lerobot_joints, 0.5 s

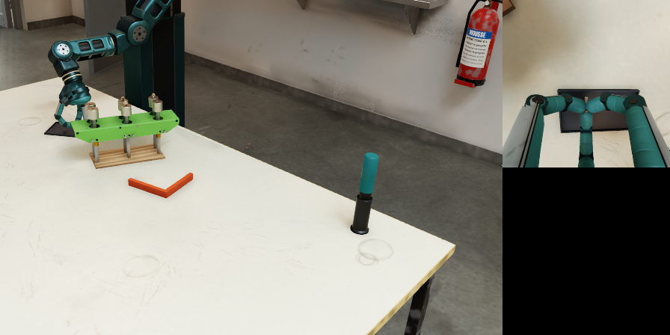R joints 99 37 52 37 -95 73, 62 -503 787, -3 -10 -99, -99 -12 4, 4, tips 0 -10 135, 9 5 135, -10 6 135. Torso joints 675. Base. Camera 1596 -1465 1572, -56 69 -46, 76 65 5
{"j1.pos": 99.4, "j2.pos": 37.2, "j3.pos": 51.9, "j4.pos": 37.3, "j5.pos": -95.0, "j6.pos": 73.1, "grip.pos": 3, "thumb_x.pos": 0.0, "thumb_y.pos": -9.6, "thumb_z.pos": 134.9, "index_x.pos": 8.5, "index_y.pos": 4.9, "index_z.pos": 134.8, "middle_x.pos": -9.6, "middle_y.pos": 5.5, "middle_z.pos": 135.1, "t1.pos": 674.9, "forward.pos": 0.0, "left.pos": 0.0, "turn_left.pos": 0.0}

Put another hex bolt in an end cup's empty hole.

{"j1.pos": 96.2, "j2.pos": 34.9, "j3.pos": 60.2, "j4.pos": 31.1, "j5.pos": -92.4, "j6.pos": 52.7, "grip.pos": 0, "thumb_x.pos": 0.0, "thumb_y.pos": -3.5, "thumb_z.pos": 131.1, "index_x.pos": 0.0, "index_y.pos": 0.2, "index_z.pos": 128.1, "middle_x.pos": 0.2, "middle_y.pos": -0.3, "middle_z.pos": 127.4, "t1.pos": 674.9, "forward.pos": -0.1, "left.pos": 0.0, "turn_left.pos": 0.0}
